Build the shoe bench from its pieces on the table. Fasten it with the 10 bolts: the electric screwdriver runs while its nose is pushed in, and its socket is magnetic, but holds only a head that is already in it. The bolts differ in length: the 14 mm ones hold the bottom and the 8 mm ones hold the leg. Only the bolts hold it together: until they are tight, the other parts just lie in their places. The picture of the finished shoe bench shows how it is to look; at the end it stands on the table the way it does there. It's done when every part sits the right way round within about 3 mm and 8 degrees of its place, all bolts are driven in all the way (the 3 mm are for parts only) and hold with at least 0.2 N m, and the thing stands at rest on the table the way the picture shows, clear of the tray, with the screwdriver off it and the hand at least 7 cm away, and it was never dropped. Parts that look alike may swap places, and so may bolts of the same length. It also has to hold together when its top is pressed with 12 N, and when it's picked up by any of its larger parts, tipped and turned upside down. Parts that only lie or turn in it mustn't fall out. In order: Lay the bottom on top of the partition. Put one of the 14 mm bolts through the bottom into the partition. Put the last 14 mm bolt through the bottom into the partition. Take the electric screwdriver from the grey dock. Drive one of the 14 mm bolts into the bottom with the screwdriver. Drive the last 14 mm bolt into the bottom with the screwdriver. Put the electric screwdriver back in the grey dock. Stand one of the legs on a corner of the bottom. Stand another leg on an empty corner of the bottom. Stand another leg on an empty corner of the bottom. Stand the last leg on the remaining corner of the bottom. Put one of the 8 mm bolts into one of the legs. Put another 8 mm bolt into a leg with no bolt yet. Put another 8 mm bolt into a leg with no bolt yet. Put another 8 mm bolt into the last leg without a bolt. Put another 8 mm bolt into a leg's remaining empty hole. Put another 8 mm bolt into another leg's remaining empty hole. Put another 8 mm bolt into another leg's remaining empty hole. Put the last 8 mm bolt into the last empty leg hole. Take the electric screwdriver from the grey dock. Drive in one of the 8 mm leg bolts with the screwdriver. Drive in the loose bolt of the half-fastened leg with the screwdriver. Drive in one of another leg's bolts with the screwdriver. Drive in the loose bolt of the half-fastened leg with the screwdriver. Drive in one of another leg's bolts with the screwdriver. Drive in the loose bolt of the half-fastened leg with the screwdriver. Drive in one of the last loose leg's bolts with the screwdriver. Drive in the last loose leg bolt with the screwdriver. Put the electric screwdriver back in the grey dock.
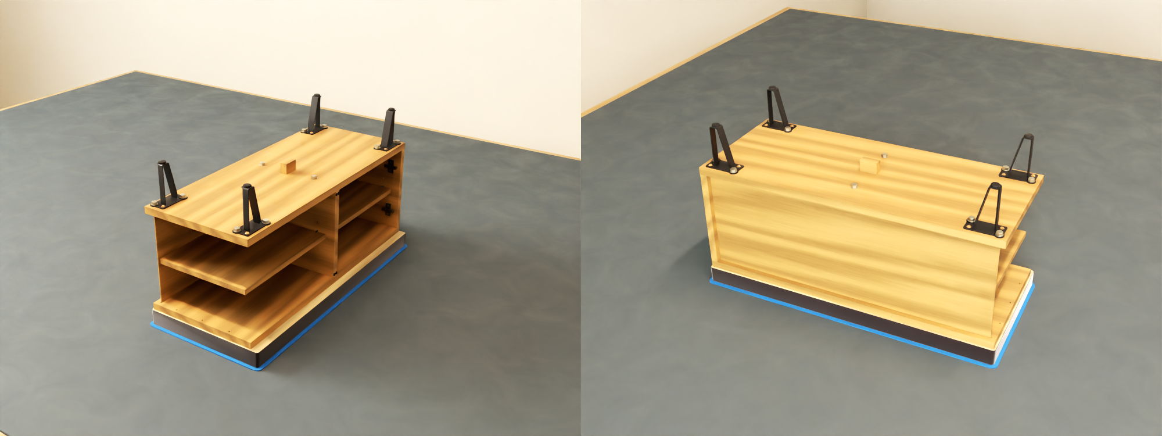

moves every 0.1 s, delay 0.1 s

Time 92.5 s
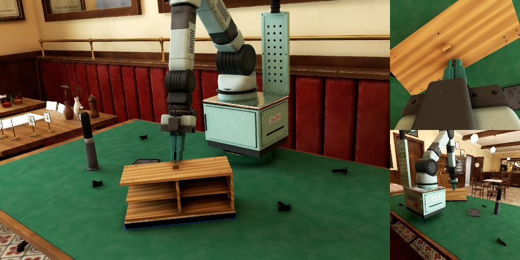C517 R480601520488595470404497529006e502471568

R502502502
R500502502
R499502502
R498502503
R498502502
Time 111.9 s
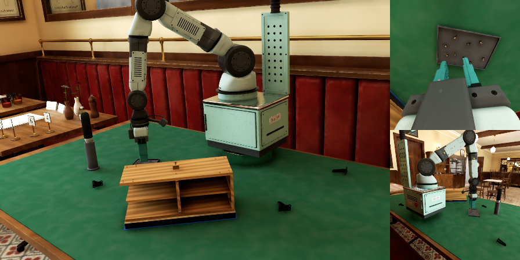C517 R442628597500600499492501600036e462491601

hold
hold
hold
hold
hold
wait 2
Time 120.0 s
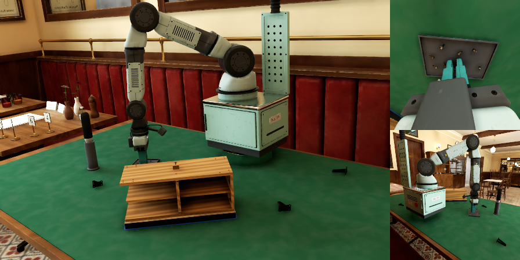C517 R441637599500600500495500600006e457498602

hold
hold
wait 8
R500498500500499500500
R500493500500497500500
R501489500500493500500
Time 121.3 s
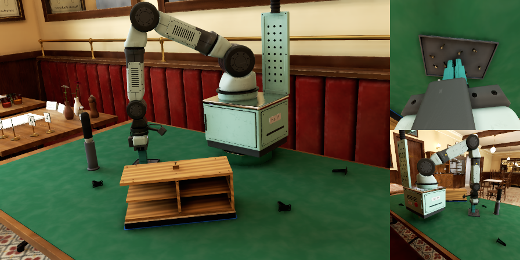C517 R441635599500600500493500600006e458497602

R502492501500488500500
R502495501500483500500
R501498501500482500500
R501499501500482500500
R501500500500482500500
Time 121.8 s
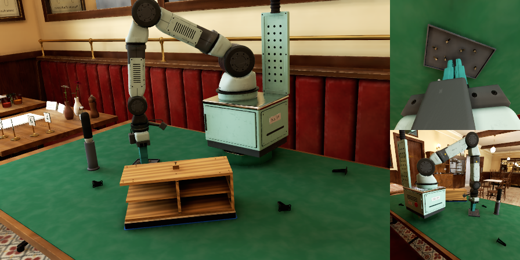C517 R442633600500600500465500594006e459494603

R501500500500482500500
R501501501500482500500
R501502501500483500500
R501505501500484499500
R501507501500486500500
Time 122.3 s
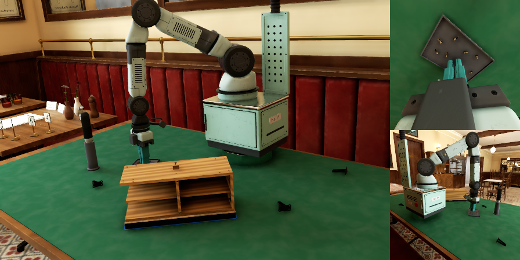C517 R443634600500600500437500578006e458495604

R500508500
R500507500500498500500
hold
hold
R500500500
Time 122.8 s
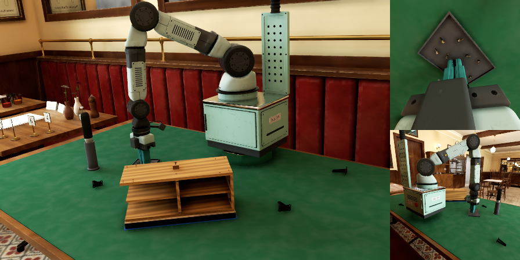C517 R443637600500600500432500573006e457498604

hold
hold
hold
hold
hold
R500500500500500500508
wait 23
R500499500501500499500
R500494500502500497500
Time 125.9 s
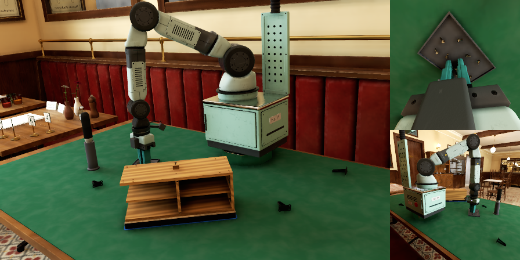C517 R443637600500600500432500573014e457498604

R501490501504500492500
R503491501509500484500
R504494502514500478500
R505496502518500476500
R505496502520499475500
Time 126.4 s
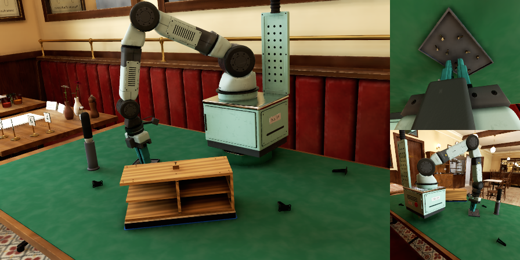C517 R444633601525595517433504574014e456502596

R505495502521499475500
R504494503521499476500
R503493503521499477500
R502493502520499479514
R502495501516499485500
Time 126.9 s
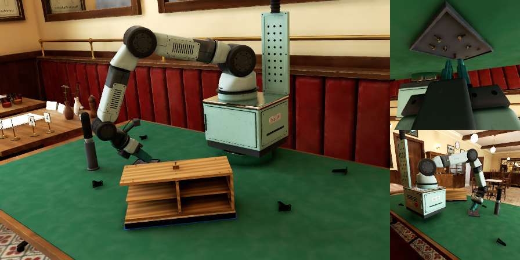C517 R446629602558564550433503574014e453524582

R502497500512498490500
R501499501506499495500
R500500501
hold
hold
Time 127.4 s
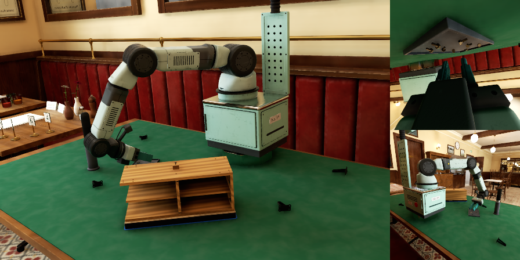C517 R446628603564548559432500574028e452532579

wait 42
R500500500500500500482
R500501500500502500500
R500502500500504500500
R500504501500505500500
R500504502500505500500
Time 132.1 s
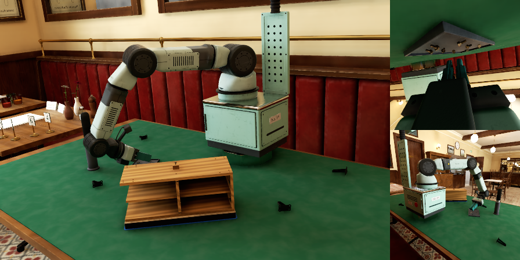C517 R446629603567549556436500577010e452533580

R500505501500505500500
R499505500500504500500
R500505500
R501504500
R501504500
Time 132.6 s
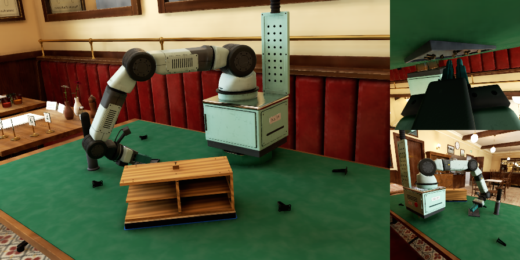C517 R446632603570548552440500580010e451536582

R500505500
hold
R499501500
R499500500
hold
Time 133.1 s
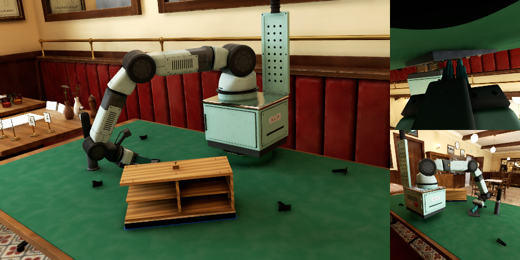C517 R446633603570548552440500580010e451538582

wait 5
R500501500
R500502500
R500503500
R500504500
R501504500
R500500500
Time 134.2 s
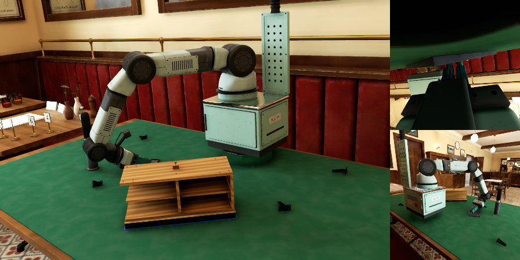C517 R446634603570548553440500580010e451539582

hold
hold
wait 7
R501500500500500500497
hold
R500500500
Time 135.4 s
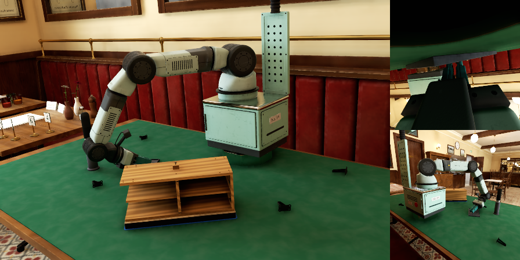C517 R446634603570548552440500580009e451538582

R500500500500500500497
hold
hold
R500500500500500500504
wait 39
R500496499
R500488498
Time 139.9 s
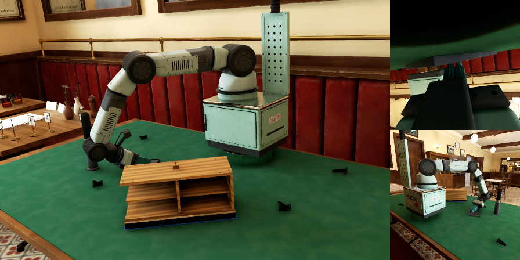C517 R446633603570548553440500580006e451538582

R500481489501498504500
R500478475503496511500
R500476464504495516500
R500475460504496518500
R501474458503497519500
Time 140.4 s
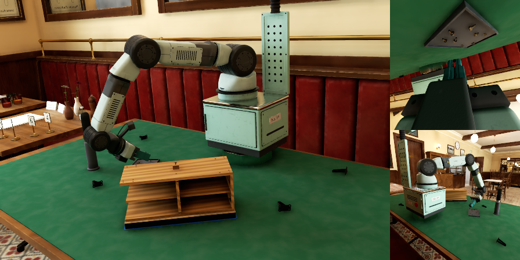C517 R447622589555560559437484576006e459520570

R503475459501497519500
R505475459500497520500
R506474457499498520500
R507475457497499520500
R509476455495499520500
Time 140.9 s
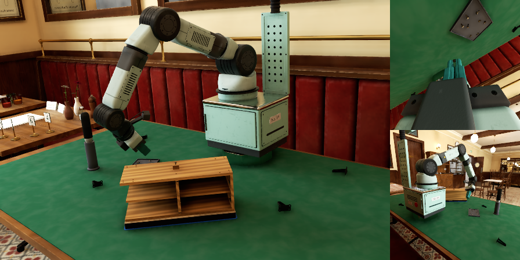C517 R451608567527576558444463574006e478499559

R510478455494500520500
R511479455493501519500
R514480455491501519500
R516483456489501518500
R518485456487502517500
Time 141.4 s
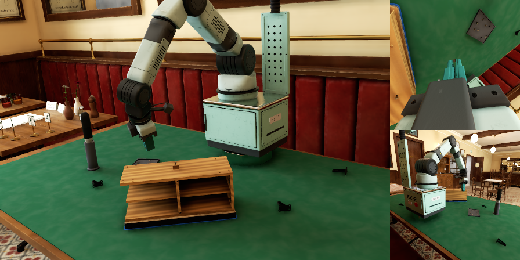C517 R459597543498590544459459581006e500484554

R521486456485503517500
R524487455483503516500
R525490454482503514500
R527493454480503512500
R527496458480503511500
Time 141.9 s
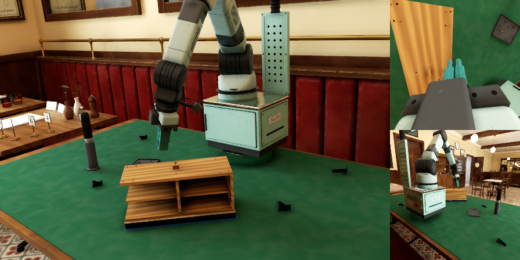C517 R472592520476596514473479594006e520475555

R525499464482502508500
R520501474486501505500
R513502484490501503500
R505501493
hold
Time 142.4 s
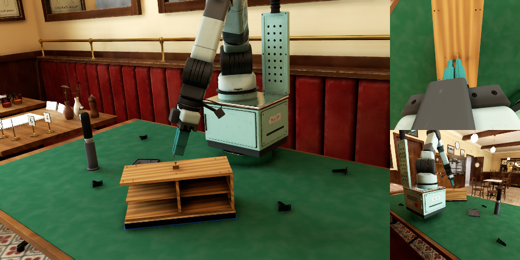C517 R482592508468595493476499597006e530473555

hold
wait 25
R501504496
R501508490
R501512486
R501515486
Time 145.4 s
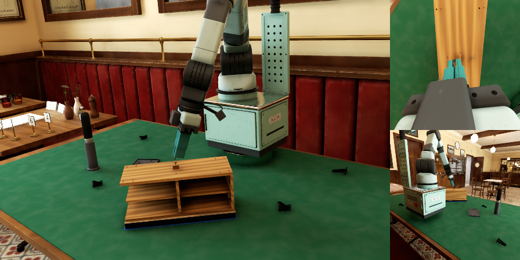C517 R482594505468595494476499597006e530476552

R500515490
R500514494
R500510498
R500505499
R500502500
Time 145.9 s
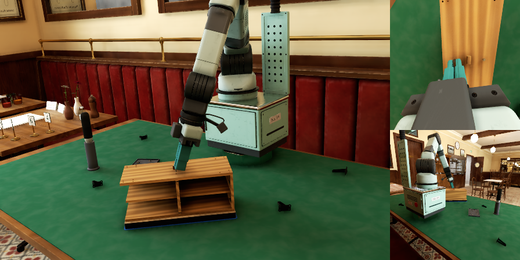C517 R483600502468595493476499597006e530481547

R500502500
R500502500
R500502500
hold
hold
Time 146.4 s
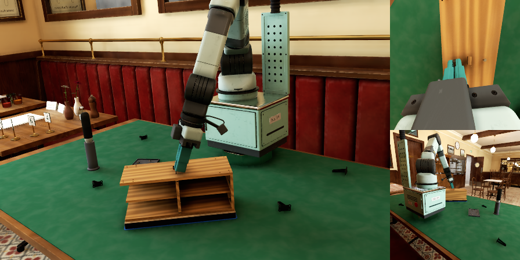C517 R483601502468595493476499597006e530481547

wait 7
R499502499
hold
R499502499
R500502498
R501502499
hold
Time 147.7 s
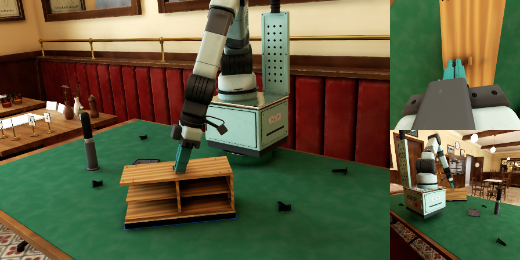C517 R483601501468595494476499597006e530482546

R501500501
R501500502
hold
R500500503
hold
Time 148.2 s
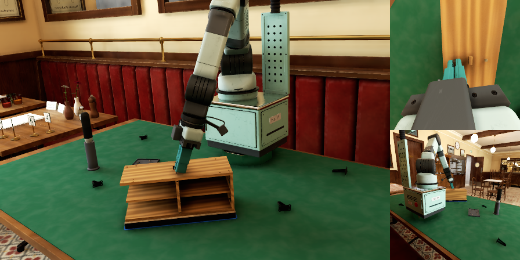C517 R483602501468594493476499597006e530482547

R499501503
hold
R498500502
R498500501
R498500500
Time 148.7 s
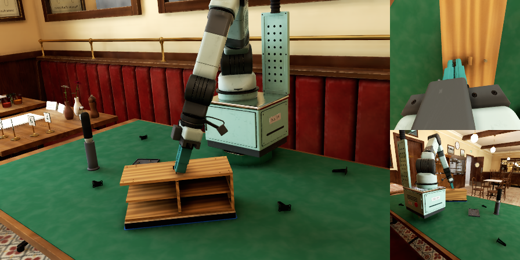C517 R483602502468595493476499597006e529482547

hold
R498500499
R499500499
R500499500500500501500
hold
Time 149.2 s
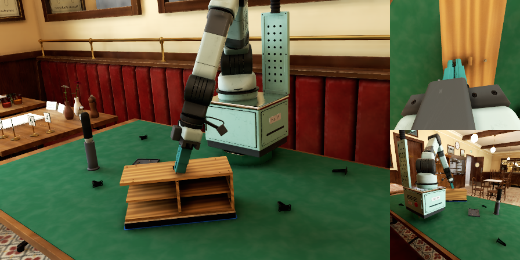C517 R483602501468595494476499597006e530482546

hold
hold
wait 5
R500500500500500500490
R500501500
R500502500
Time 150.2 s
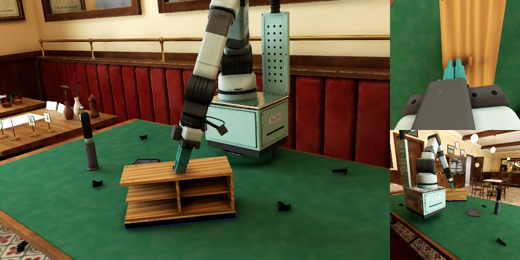C517 R483602501468594494476499597006e530482546

R500502500
R500501500500500500516
hold
hold
hold
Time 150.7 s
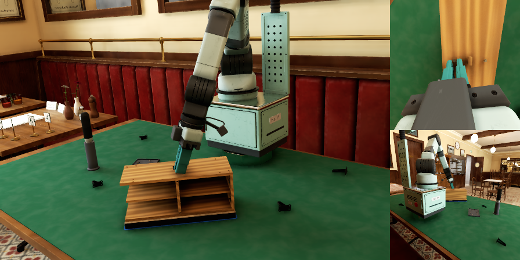C517 R483602502468594494476498597022e530482546

R500501500
hold
hold
hold
hold
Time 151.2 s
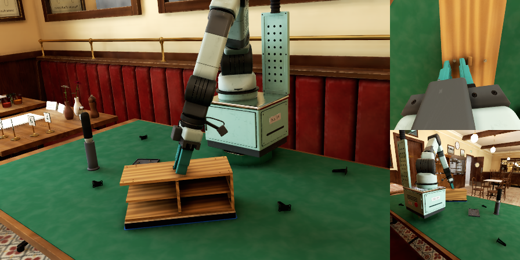C517 R483602502468594493476499597022e530482546

hold
hold
hold
hold
hold
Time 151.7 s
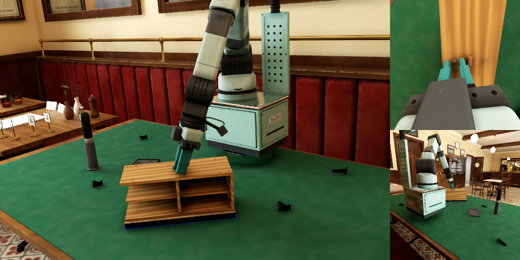C517 R483602502468594493476499597022e530482546

hold
hold
hold
hold
hold
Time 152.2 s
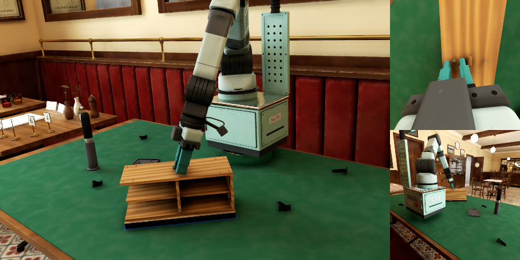C517 R483602502468594493476499597022e530482546

hold
hold
hold
hold
hold
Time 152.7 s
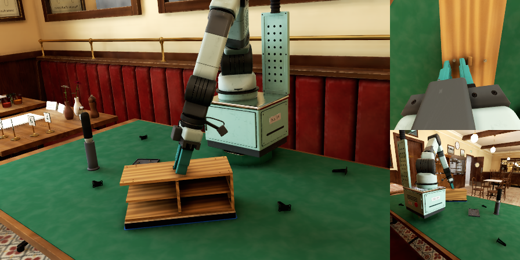C517 R483602502468594493476499597022e530482546

hold
hold
hold
hold
hold
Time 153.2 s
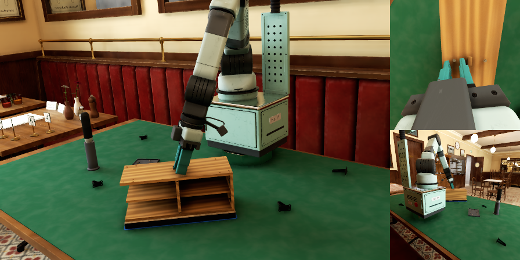C517 R483602502468594493476499597022e530482546

hold
hold
hold
hold
hold
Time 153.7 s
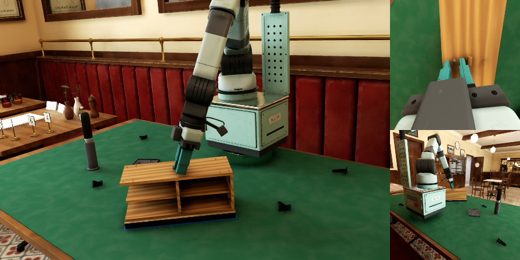C517 R483602502468594493476499597022e530482546

hold
hold
hold
hold
hold
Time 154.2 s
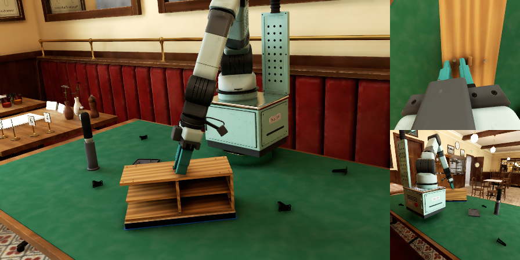C517 R483602502468594493476499597022e530482546

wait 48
R500500500
R496494502
R490488504501501499540
R477484510501502497540
R466485516502502496540
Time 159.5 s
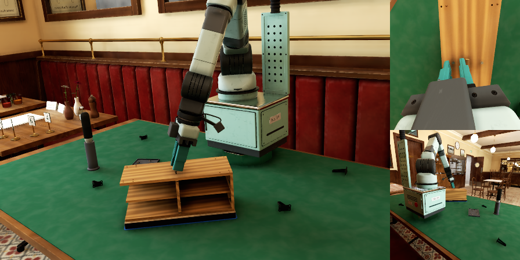C517 R478598503469595495477498597033e526479549

R458485522502502496533
R457486524502502495500
R456486526501502495500
R456488529502502496500
R458490530502502496500
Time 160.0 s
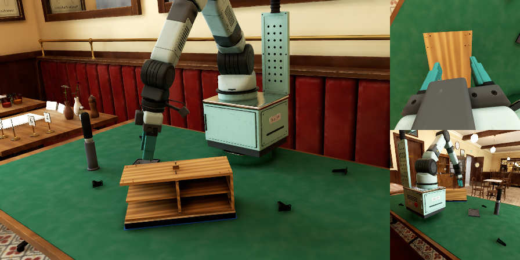C517 R455591515477597499481496598066e507476559

R459491532501502496500
R461491534501502496500
R462491534501502496500
R462491536501502496500
R464491537501502496500e475502524
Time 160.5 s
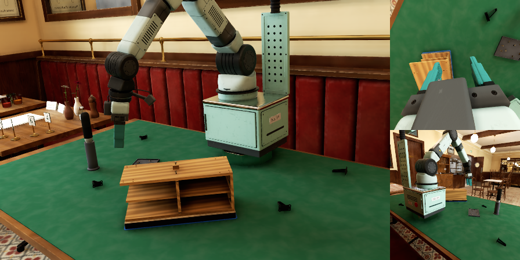C517 R432586532484599502484495599066e492476569

R467492538500502497500
R468492541500502497500
R471492541500502497500
R470492542500502497500
R472492544500502497500
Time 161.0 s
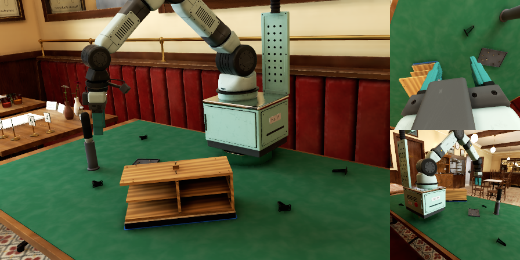C517 R415581553490600503487496599066e481477582

R474493545500502497500
R475492546500502497500
R476492546499501497500
R479492546499501498500
R480492548499502498500
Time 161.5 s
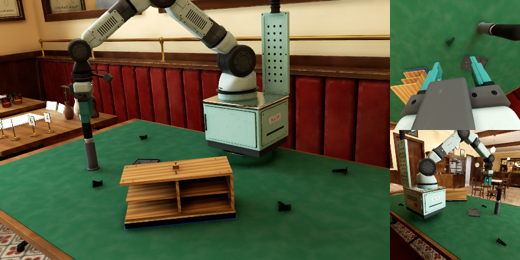C517 R400577576496600502490497599066e472480594

R481492548499502498500
R482492549499502498500
R485493548499502498500
R488495544499502499500
R491499537499502499500
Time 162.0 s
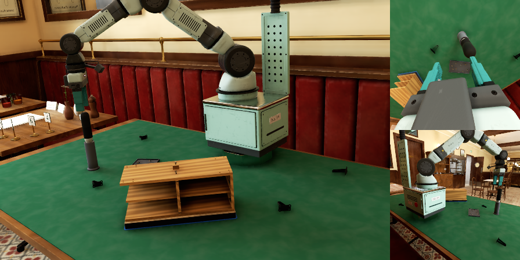C517 R390573601500600500493500600066e466484607

R494503524
R496503513500501500500
hold
R500500500
R500500500
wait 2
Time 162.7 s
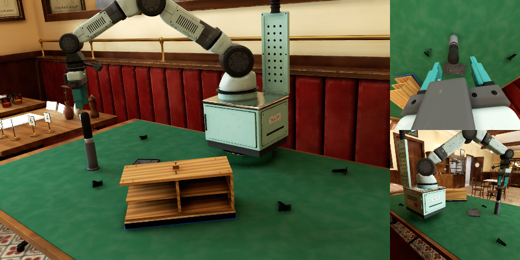C517 R388574608500600500495500600066e464485610

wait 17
R500501500500500500488
R501509499
R502520498
R503533497
R502540496
R502542497
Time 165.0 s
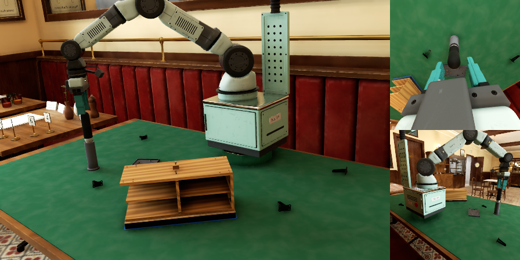C517 R389584607500600500495500600054e461490609

R501539499
R500530500
R499520500
R499509500
hold
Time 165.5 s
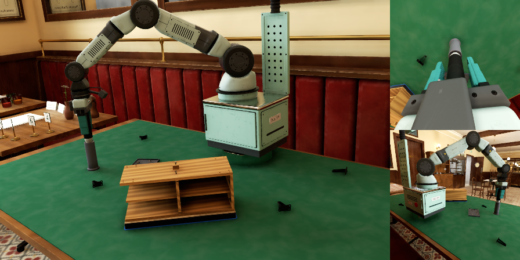C517 R389600606500600500495500600054e457496608

R500500500
R500500500
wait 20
R500500500500500500460
R500500500500500500460
R500500500500500500460
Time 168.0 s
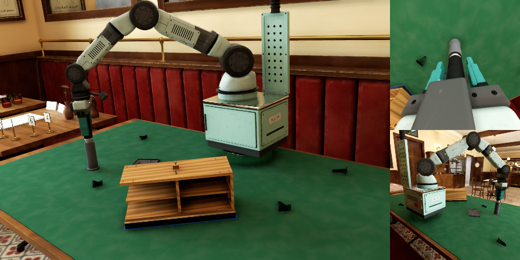C517 R390601606500600500495500600037e457496609

R500500500500500500463
hold
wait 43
R500495500
R500484499
R499469500
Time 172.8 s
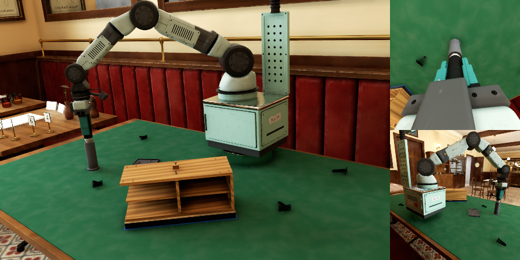C517 R390599606500600500495500600033e458495608

R498455500
R498447500
R499445500
R501449494500499500500
R507463480501496500500
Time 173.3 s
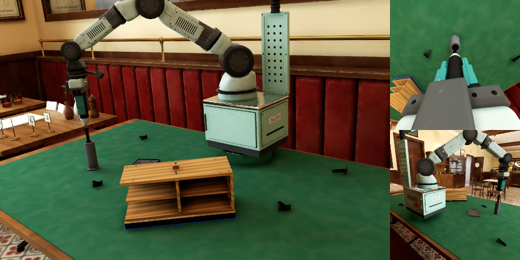C517 R389575606500600500495500600033e465484609

R513476465502493500500
R519486455502490500500
R523492452501489500500
R526494450501489500500
R528495451501489500500
